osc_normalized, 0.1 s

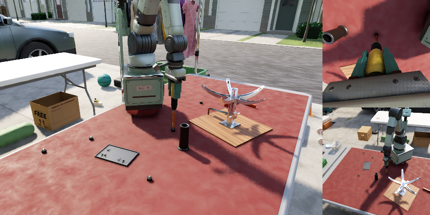R 112 -287 188, 0 0 -100, -34 94 0, 34. Camera -134 -1239 548, 18 90 -40, 98 -19 1

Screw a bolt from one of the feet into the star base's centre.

[0.000, 0.000, -0.007, 0.000, 0.000, 0.000, 1.00]
